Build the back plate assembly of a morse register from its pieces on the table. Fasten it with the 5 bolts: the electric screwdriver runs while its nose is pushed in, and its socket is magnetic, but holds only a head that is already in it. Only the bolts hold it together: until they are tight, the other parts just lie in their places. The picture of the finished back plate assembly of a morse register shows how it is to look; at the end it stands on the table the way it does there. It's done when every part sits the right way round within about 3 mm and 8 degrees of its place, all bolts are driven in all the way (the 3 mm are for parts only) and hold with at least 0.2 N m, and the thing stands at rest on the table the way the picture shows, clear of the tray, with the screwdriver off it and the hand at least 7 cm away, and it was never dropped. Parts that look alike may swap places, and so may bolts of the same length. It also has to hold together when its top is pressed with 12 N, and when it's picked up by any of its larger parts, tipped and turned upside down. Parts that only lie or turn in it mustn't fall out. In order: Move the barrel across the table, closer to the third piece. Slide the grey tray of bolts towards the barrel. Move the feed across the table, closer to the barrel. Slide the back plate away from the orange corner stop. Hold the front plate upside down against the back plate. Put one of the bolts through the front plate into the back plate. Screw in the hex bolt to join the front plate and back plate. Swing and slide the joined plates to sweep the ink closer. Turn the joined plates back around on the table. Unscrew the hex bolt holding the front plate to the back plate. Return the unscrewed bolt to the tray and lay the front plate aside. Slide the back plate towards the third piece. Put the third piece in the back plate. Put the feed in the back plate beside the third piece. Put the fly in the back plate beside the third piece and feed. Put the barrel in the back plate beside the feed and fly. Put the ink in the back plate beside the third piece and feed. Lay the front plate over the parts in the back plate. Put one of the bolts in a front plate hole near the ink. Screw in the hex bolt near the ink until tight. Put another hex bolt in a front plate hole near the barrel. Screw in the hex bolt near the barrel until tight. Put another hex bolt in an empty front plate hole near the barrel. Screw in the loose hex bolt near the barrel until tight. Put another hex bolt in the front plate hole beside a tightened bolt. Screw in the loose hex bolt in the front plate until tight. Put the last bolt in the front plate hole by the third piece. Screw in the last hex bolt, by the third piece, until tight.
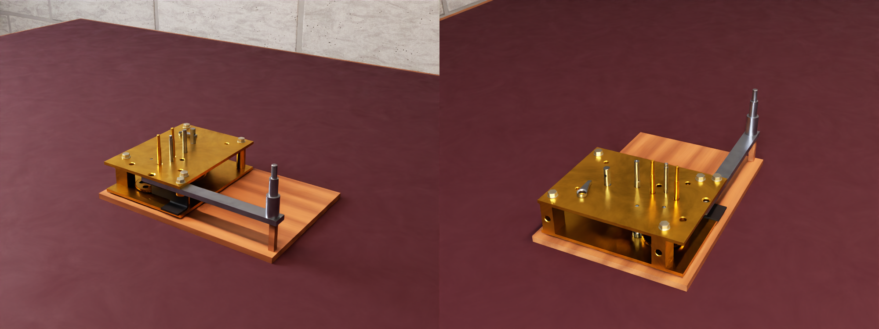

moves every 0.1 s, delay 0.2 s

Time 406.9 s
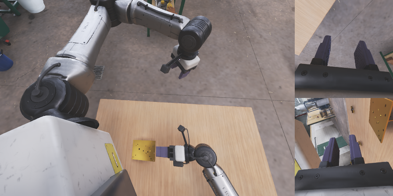C568 R509636243407537504537593498024e580612164 L532605324500600501453499588050e462563365 E562568

R501504500
hold
R500500500
hold
R500500500
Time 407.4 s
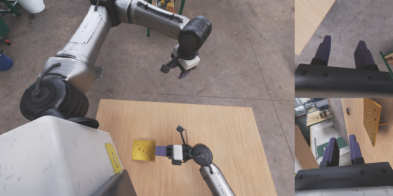C568 R509641243407538504537593497024e578614165 L532605324500600501453499588050e462563365 E562568

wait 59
R500500500500500500496
R501505499
R504512499
R505519498500500500507
R506524497
R506526497
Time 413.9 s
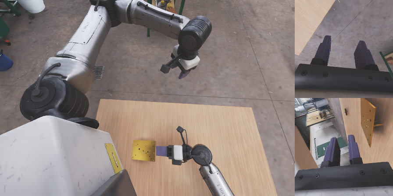C568 R510644243407538504537593497020e578615164 L532605324500600501453499588050e462563365 E562568

R506527497
R503523498
R499517499501500500500
R496512500
